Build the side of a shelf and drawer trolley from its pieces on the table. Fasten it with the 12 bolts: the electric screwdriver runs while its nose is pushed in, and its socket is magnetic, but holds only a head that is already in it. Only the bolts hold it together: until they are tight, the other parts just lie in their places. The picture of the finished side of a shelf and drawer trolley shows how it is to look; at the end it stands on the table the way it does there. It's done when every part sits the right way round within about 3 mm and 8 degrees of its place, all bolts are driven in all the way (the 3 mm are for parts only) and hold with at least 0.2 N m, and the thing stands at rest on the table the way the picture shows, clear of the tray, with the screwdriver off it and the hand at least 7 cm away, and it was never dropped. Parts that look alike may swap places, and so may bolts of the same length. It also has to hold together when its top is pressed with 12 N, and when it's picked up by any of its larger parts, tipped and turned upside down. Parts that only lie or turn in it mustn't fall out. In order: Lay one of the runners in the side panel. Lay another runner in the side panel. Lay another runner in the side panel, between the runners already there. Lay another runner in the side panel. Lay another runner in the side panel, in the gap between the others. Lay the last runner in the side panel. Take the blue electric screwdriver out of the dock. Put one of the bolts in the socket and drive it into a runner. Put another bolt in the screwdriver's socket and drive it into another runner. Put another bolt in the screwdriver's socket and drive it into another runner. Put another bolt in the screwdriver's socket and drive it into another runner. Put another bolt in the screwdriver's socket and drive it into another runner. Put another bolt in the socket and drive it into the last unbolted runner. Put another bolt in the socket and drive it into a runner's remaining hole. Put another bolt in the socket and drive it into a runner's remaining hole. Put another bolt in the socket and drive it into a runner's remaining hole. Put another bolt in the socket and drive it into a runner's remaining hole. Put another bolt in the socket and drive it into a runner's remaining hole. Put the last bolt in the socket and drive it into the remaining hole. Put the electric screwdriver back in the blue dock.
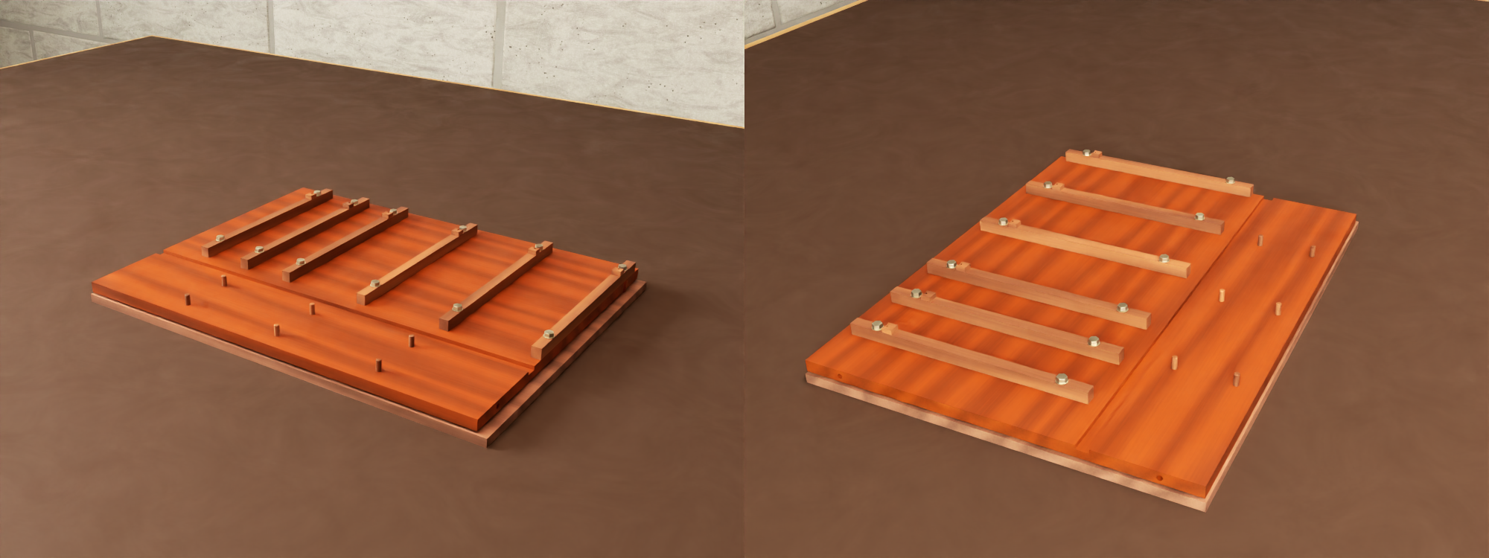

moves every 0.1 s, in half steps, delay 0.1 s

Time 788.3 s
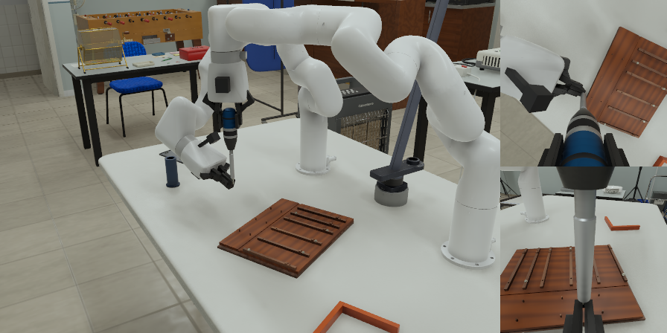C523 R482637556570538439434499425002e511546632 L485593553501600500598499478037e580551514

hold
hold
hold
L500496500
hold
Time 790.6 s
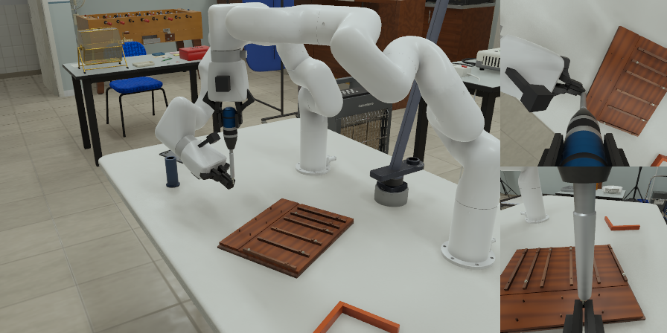C523 R482637556570538439434500425002e511546632 L485593554501600499598499478037e580551514

L500500500500488500500
L498500501500472500500
L500498500500462500500
L500498500500462500500
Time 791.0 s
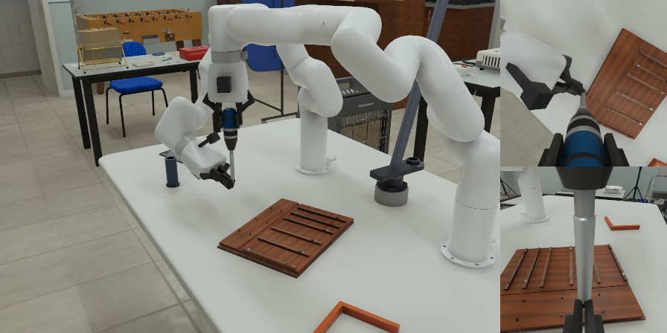C523 R482637556570538439434500425002e511546632 L485594554501600499599499488037e580550514

L500498500500462500500
L500498503500462500500
L499498498500462500500
L500498500500462500500
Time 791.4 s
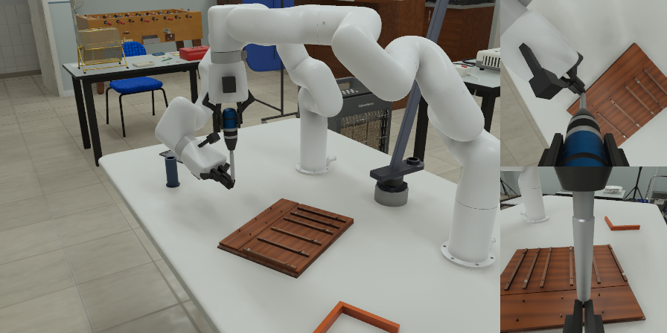C523 R482637556570538439434500425002e511546632 L485594554501600499599499517037e581550515

L500498500500462500500
L500498500500462500500
L500498500500462500500
L499498498500462500500
